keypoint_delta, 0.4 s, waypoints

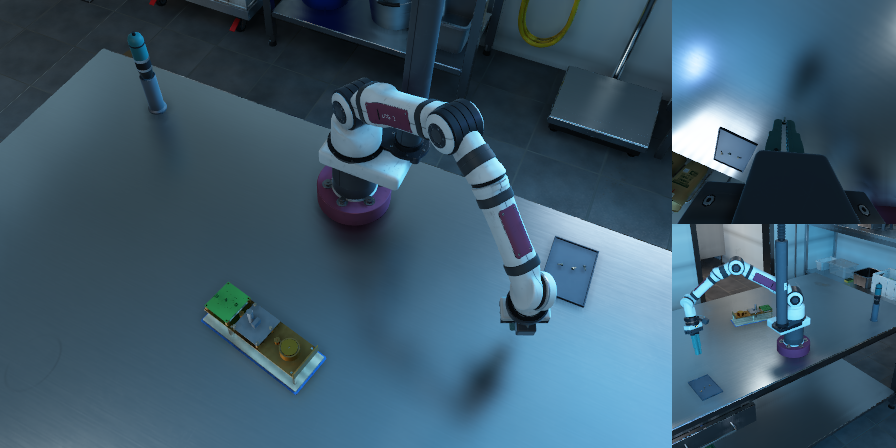R 348 1074 521, 17 96 22, -98 16 8, 6. Camera 1128, 0 82 58, 100 0 0

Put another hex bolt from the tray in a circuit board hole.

R351492429545478505563479521
